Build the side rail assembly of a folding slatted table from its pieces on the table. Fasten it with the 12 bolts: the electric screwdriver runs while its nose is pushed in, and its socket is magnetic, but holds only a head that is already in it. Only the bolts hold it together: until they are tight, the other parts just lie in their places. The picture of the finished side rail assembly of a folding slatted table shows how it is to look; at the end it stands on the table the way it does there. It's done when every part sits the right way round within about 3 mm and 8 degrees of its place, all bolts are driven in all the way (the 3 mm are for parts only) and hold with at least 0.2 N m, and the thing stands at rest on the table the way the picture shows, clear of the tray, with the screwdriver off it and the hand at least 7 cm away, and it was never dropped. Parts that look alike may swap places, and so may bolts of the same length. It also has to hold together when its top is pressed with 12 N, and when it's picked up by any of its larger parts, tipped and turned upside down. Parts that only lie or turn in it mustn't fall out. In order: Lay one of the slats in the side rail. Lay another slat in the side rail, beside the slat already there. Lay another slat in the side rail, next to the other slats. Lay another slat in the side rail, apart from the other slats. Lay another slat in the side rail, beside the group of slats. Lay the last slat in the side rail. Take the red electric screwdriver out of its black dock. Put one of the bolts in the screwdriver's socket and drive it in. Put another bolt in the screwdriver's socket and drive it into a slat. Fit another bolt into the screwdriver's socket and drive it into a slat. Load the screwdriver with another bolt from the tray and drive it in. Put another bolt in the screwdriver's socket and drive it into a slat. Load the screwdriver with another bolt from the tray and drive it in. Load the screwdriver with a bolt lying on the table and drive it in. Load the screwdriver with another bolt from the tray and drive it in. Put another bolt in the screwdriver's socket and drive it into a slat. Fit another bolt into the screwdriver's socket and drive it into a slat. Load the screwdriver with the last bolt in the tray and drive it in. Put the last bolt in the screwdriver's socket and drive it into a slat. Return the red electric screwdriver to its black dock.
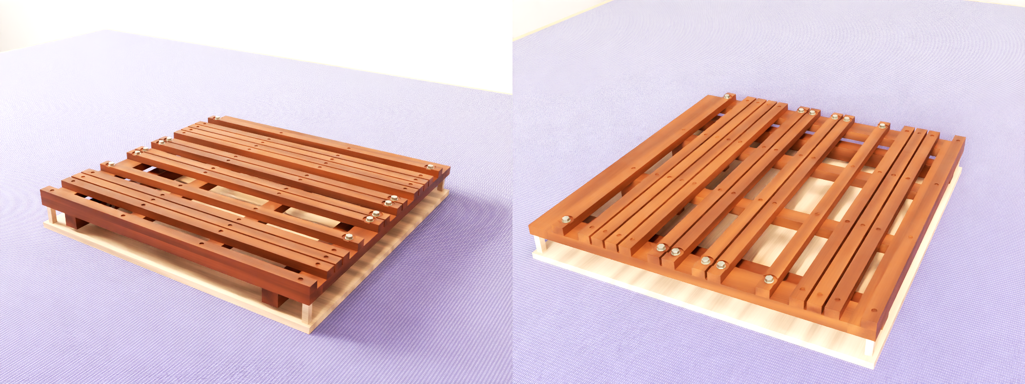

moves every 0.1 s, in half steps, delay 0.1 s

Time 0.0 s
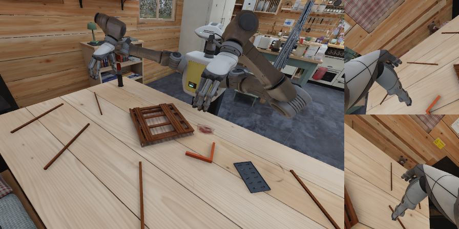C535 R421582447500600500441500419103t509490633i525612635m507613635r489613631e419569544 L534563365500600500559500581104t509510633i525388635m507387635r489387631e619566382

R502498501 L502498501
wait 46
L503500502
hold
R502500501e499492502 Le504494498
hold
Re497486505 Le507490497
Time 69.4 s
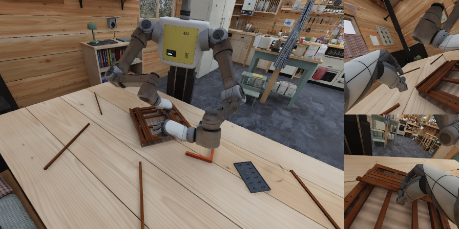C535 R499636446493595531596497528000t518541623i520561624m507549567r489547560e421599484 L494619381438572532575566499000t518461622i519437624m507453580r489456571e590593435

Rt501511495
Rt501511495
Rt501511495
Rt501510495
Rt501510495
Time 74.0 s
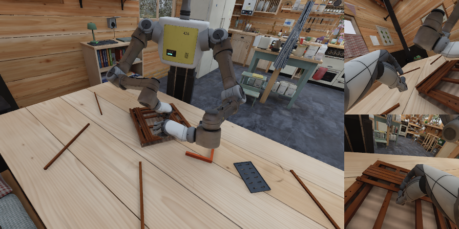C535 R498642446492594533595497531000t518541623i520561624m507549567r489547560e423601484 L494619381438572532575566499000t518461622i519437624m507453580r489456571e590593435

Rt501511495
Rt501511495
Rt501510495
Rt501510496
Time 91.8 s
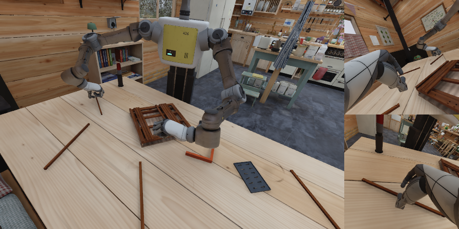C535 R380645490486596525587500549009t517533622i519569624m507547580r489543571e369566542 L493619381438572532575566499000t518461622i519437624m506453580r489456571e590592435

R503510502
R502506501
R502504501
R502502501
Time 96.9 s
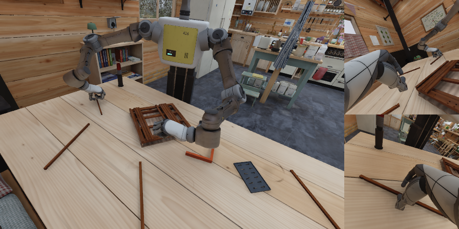C535 R382648490488597520587501549013t516529622i518572624m507547580r489543571e369567544 L493619381438572532575566499000t518461622i519437624m506453580r489456571e590592435

R505518503
R507510504
R510500506
R510496506
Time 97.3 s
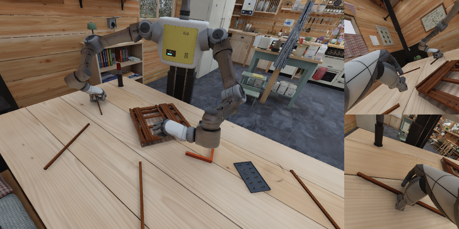C535 R383651491489597520587500549015t516529622i518573624m507547580r489543571e370568544 L493619381438572532575566499000t518461622i519437624m506453580r489456571e590592434

R510496506 L503498502
R511496504
R510494503
R509492505
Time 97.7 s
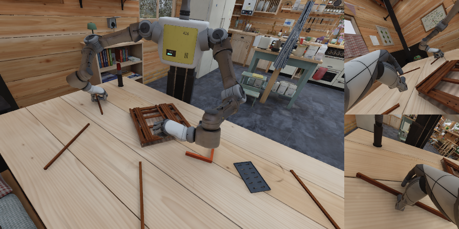C535 R385650491488597519587501549015t516529622i518573624m507547580r489543571e370568545 L493619381438572532575566499000t518461622i519437624m506453580r489456571e590592435

R505492503502500501500
R500492500503500502500t500503499i500496499m500500499r500500499
R494492494505500503500t501506499i501493498m500500497r500500497
R493492491507500504500t501509498i502491497m500500496r500500497
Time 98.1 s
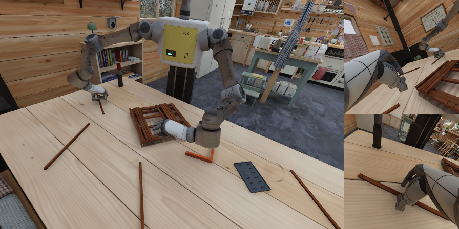C535 R385649492487597521587501549012t516530622i518571623m507547580r489543571e370568544 L493619381438572532575566499000t518461622i519437624m506453580r489456571e590592435

R495492492t500509498i501492497m500500496r500500497
R497494498t500507499i500494499m500500497r500500497
R499496502502500501500t499496502i499505503m500500502r500500503
Rm500500505
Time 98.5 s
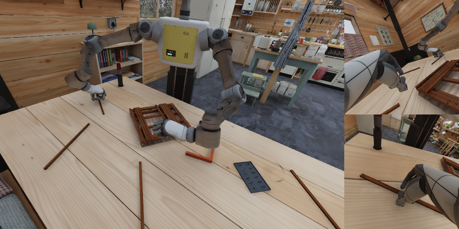C535 R383648490486596524587501549000t518540620i519562621m507547575r489543567e370568542 L493619381438572532575566499000t518461622i519437624m506453580r489456571e590592435

hold
hold
Rt500499500
hold
hold
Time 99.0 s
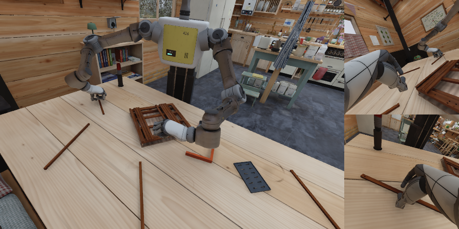C535 R383648490486596524587501549008t517533622i518569624m507546580r489543571e370568542 L493619381438572532575566499000t518461622i519437624m506453580r489456571e590592435

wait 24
R504502500
R504506500
R503512502
R502514501
R502512501
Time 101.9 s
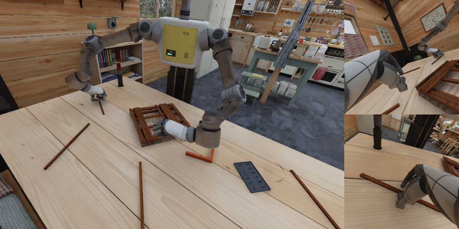C535 R383650490486596524587500549008t517533622i518569624m507546580r489543571e370569542 L493619381438572532575566499000t518461622i519437624m506453580r489456571e590592435

R502506501
hold
R501500503t500501500i500499500
Rt501504500i500496500
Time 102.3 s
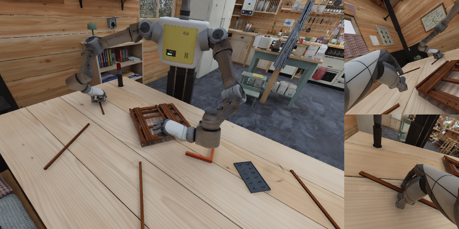C535 R383652490486596524587500549008t517533622i518568623m507546580r489543571e371570541 L494619381438572532575566499000t518461622i519437624m506453580r489456571e590592435

Rt501505500
R502500501t501505500i501496500
Rt501505500i501496500
Rt501505500i500496500
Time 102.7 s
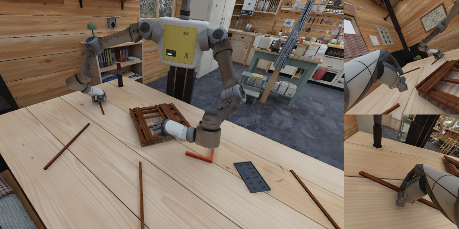C535 R383652490486596524587501549000t518539622i519564623m507546580r489543571e371571541 L494619381438572532575566499000t518461622i519437624m506453580r489456571e590592435

Rt500501500i499500500
Rt500503498i500497498m500501499r500500499
Rt500507497i501493497m500500497r500500497
Rt501509497i502491496m500500496
Rt500508497r500500497
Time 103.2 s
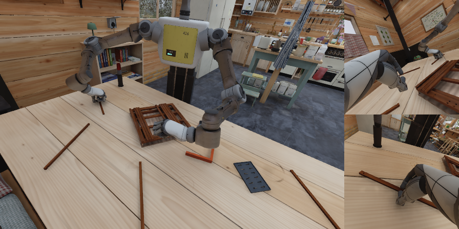C535 R383652490486596524587501549000t518540622i519563623m507547577r489543568e371571541 L493619381438572532575566499000t518461622i519437624m506453580r489456571e590592435

Rt500509497m500500497r500500497
Rt500508497m500500497r500500497
Rt500508497m500500497r500500497
R502496504t500508497m500500497r500501497
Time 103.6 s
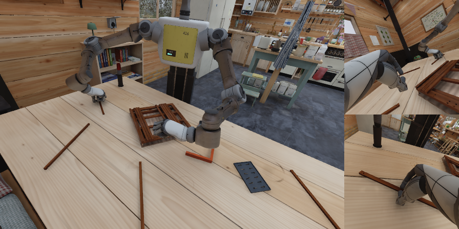C535 R383652490486596524587501549000t518540622i519562623m507547573r489543565e371571541 L493619381438572532575566499000t518461622i519437624m506453580r489456571e590592435

R503492502t500508497m500500497r500501497
R502490501t500509497m500500497
R502488501t500508497m500501497r500501498
R502484501t501508497
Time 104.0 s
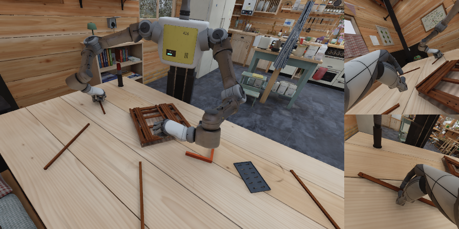C535 R383651490486596524587501549000t518541622i520562623m507547569r489545562e370570542 L493619381438572532575566499000t518461622i519437624m506453580r489456571e590592435

R503480499t501508497m500501499r500502499
R503478499t501508497m500501499
R502484501t501508497
R502492501t501508497
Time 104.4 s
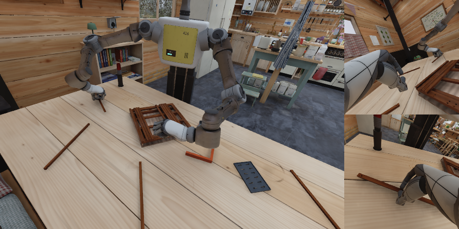C535 R383647490486596524587501549000t518541622i520562623m507549568r489547561e370568542 L493619381438572532575566499000t518461622i519437624m506453580r489456571e590592435

Rt501508497
Rt501508497
Rt501508497
Rt501508497
Rt501508497
Rt501508497
Rt501508497
Rt501508497
Rt501508497
Rt501508497
Rt501508497
Rt501508497
Rt501508497
Rt501508497
Rt501508497
Rt501508497
Rt501508497
Rt501508497
Rt501508497
Rt501508497
Rt501508497
Rt501508497
Rt501508497
Rt501508497
Rt501508497i501493497
Rt501508497
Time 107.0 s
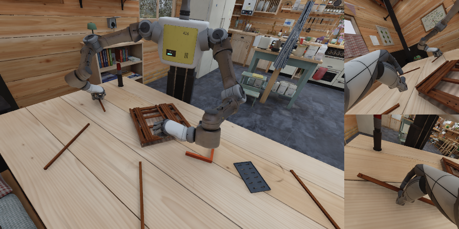C535 R383647490486596524587501549000t518541622i520562623m507549567r489547561e370568542 L493619381438572532575566499000t518461622i519437624m506453580r489456571e590592435

Rt501509497i501492497
Rt501509497
Rt501509497
Rt501509496
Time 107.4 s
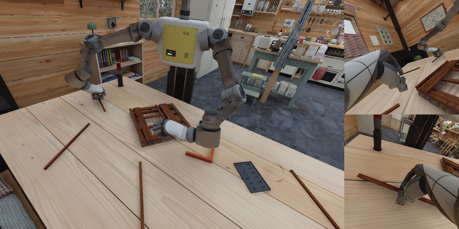C535 R383647490486596524587501549000t518541622i519562623m507549567r489547561e370568542 L493619381438572532575566499000t518461622i519437624m506453580r489456571e590592435

Rt501509496
Rt501509496
Rt501509496
Rt501509496
Rt501509496
Rt501509496
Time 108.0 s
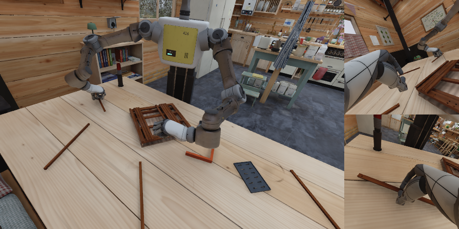C535 R383647490486596524587501549000t518541622i519562623m507549567r489547561e370568542 L493619381438572532575566499000t518461622i519437624m506453580r489456571e590592435

Rt501509496
Rt501509496
Rt501509496
Rt501509496
Rt501509496
Rt501509496
Rt501509496
Rt501509496
Rt501509496
Rt501509496
Rt501509496
Rt501509496
Rt501509496
Rt501509496
Rt501509496
Rt501509496
Rt501509496
R502488501t500509496 L498498503
R502470501t500509496 L489496507
R507450497498504499500t500509496 L478494513503498499500
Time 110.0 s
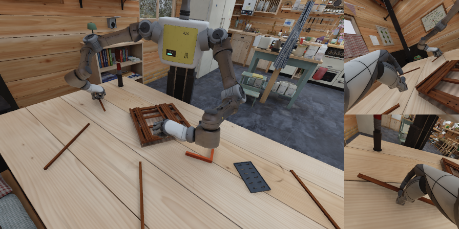C535 R383644490486596524587501549000t518541622i519562623m507549567r489547561e369566543 L492619381438572532575566499000t518461622i519437624m506453580r489456571e590593435

R518434490498508496500t500509496 L472492516505494499500
R533424480497512493500t500509496 L464490518510490499500
R551426470496518488500t500509496 L457488521513486498500
R563432461495524485500t500509496 L451490524514484497500e498506503
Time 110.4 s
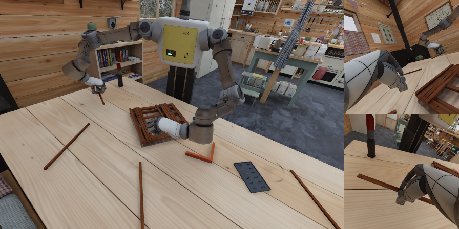C535 R390630486492597522591498541000t518541622i519562623m507549567r489547561e367559543 L484618385437570533576564508000t518461622i519437624m506453580r489456571e589595436

R571440456495526485500t500509496 L447490526515482495500
R574446454493526484500t500509496 L445488525515482495500
R576450455493524484500t500509496e500496484 L447488526515482498500
R576448455493524484500t500509496 L445488525515482498500
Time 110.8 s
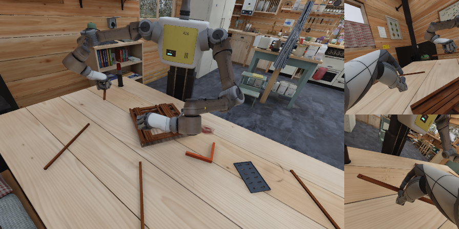C535 R406618476506598518596490524000t518541622i519562623m507549567r489547561e367558541 L472616390436569533576560525000t518461622i519437624m506453580r489456571e588595436

R575446452493526484500t500509496 L445490525516482496500
R575446452493526484500t500509496 L445488525515482495500
R574446454493526484500t500509496 L448488525514482497500
R576448455493524484500t500509496 L452488522514482497500
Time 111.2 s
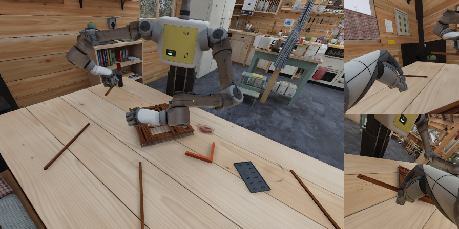C535 R422607466518598512598481507000t518541622i519562623m507549567r489547561e367558538 L460614394434567533574553541000t518461622i519437624m506453580r489456571e586594435

R573448455492524486500t500509496 L457490521514484497500e485486486
R570450458492522486500t500509496 L463490520511488497500
R559456463494518487500t500509496e503502479 L468490518505490499500
R550464471496512491500t500509496 L472492516503492499500
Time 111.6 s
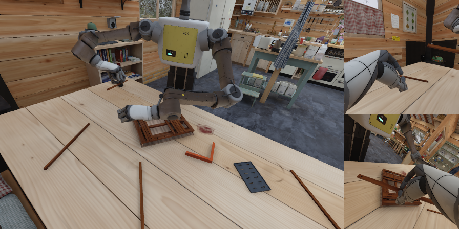C535 R435598458527596505596473495000t518541622i519562623m507549567r489547561e368559535 L452613398433566533572548551000t518461622i519437624m506453580r489456571e584592433

R538470479496508495500t500509496 L478494513502496501500
R527478486t500509496 L488498509502498501500
R516488493t500509496
Rt500509496 L501496503
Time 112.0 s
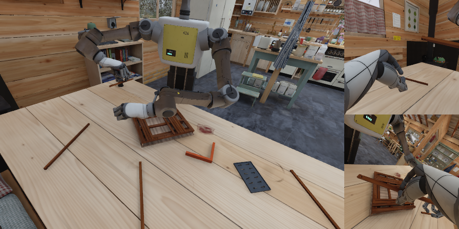C535 R441593454530595502595470491000t518541622i519562623m507549567r489547561e368558531 L448612400432566532570547553000t518461622i519437624m506453580r489456571e580594434

Rt500509496
Rt500509496
R502498501t500509496
Rt500509496
Rt500509496
Rt500509496
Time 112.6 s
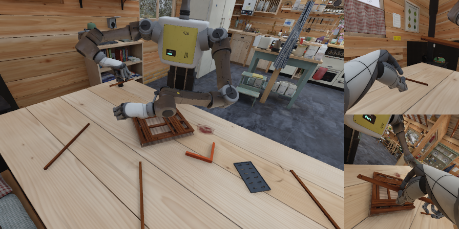C535 R442593454530595502595470491000t518541622i519562623m507549567r489547561e369558531 L448612400432566532570547553000t518461622i519437624m506453580r489456571e580594434

Rt500509496
Rt500509496
Rt500509496
Rt500509496
Rt500509496
Rt500509496
Rt500509496
Rt500509496
Rt500509496
Rt500509496
Rt500509496
Rt500509496
Rt500509496
Rt500509496
Rt500509496
Rt500509496
Rt500509496
Rt500509496
Rt500509496
Rt500509496
Rt500509496
Rt500509496
Rt500509496
Rt500509496
Rt500509496
Rt500509496
Rt500509496
Rt500509496
Rt500509496
Rt500509496
Rt500509496
Rt500509496
Rt500509496
Rt500509496
Rt500509496
Rt500509496
Rt500509497
Rt500509497
Rt500509496
Rt500509496
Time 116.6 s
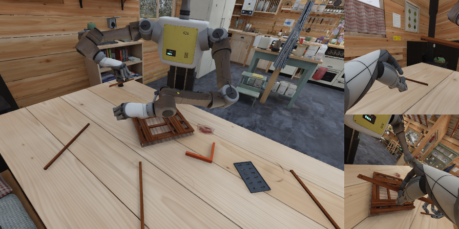C535 R442593454530595502595470491000t518541622i519562623m507549567r489547561e369558531 L448612400432566532570547553000t518461622i519437624m506453580r489456571e580594434

Rt500509496
Rt500509496i501491496
Rt500509496
Rt500509496
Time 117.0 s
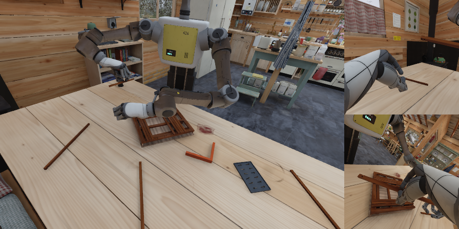C535 R442593454530595502595470491000t518541622i519562623m507549567r489547561e369558531 L448612400432566532570547553000t518461622i519437624m506453580r489456571e580594434

Rt500509496
Rt500509496
Rt500509496
Rt500509496
Rt500509496 B502505500
Rt500509496 B505514500
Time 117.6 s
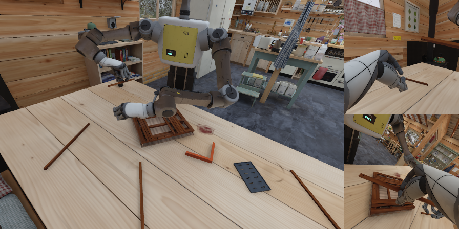C535 R442593454530595502595470491000t518541622i519562623m507549567r489547561e369558531 L448612400432566532570547553000t518461622i519437624m506453580r489456571e580594434

Rt500509496 B509525500
Rt500509496 B513534500
Rt500509496 B516543501
Rt500509496 B518551501
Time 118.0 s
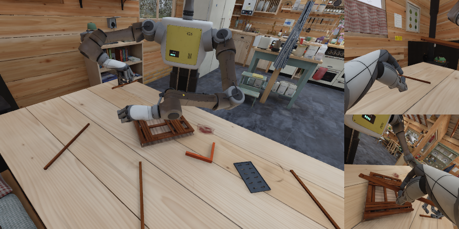C535 R449593448531595502595470491000t518541622i519562623m507549567r489547561e377558524 L456612394432566532570547553000t518461622i519437624m506453580r489456571e588594428

Rt500509496 L501498503 B521557500
Rt500509496 B523560500
Rt500509496 B523563501
Rt500509496 B523565501
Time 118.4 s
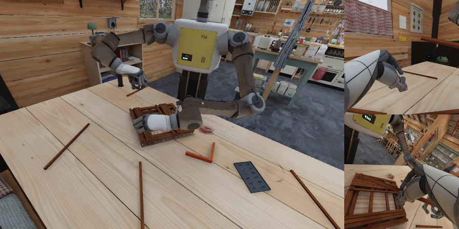C535 R473593430530595502595470491000t518541622i519562623m507549567r489547561e402558505 L479612376432566532570547554000t518461622i519437624m506453580r489456571e614594409

Rt500509496 B523564501
Rt500509496 B523560501
Rt500509496 B521556500
Rt500509496 B519550500
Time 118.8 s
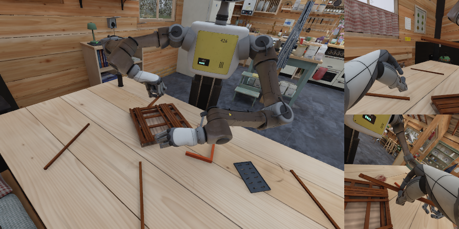C535 R493593415530595502595470491000t518541622i519562623m507549567r489547561e419558492 L500612361431566532570547554000t518461622i519437624m506453580r489456571e631594397

Rt500509496 B516543501
Rt500509496 B513535501
Rt500509496 B509525500
Rt500509496 B505514500
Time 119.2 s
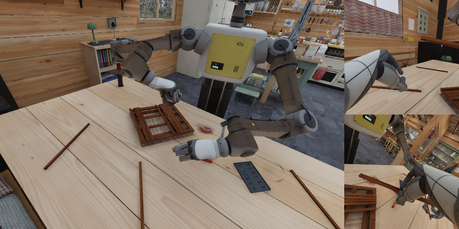C535 R511593402530595502595470491000t518541622i519562623m507549567r489547561e437558479 L517612348431566532570547554000t518461622i519437624m506453580r489456571e649594383

Rt499509496
Rt499509496
Rt499509496
R502498501t499509496
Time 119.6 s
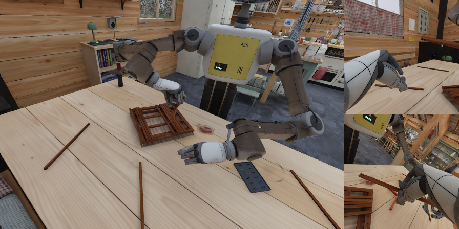C535 R512593401530595502595470492000t518541622i519562623m507549567r489547561e438558478 L518612347432566532570547554000t518461622i519437624m506453580r489456571e650594383

Rt499509496
Rt499509496
Rt499509496
Rt499509496
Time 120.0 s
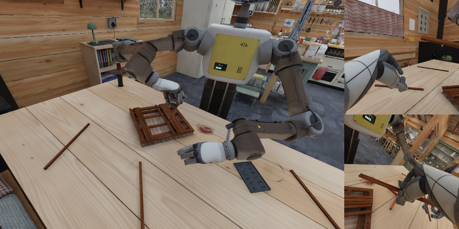C535 R512593401530595502595470491000t518541622i519562623m507549567r489547561e438558478 L518612347432566532570547554000t518461622i519437624m506453580r489456571e650594382

Rt499509496
Rt499509496
Rt499509496
Rt499509496
Rt499509496
Rt499509496
Rt499509496
Rt499509496
Rt499509496
Rt499509496
Rt499509496
Rt499509496
Rt499509496
Rt499509496
Rt499509496
Rt499509496
Rt499509496
Rt499509496
Rt499509496
Rt499509496
Rt499509496
R501502505t499509496 L500498504
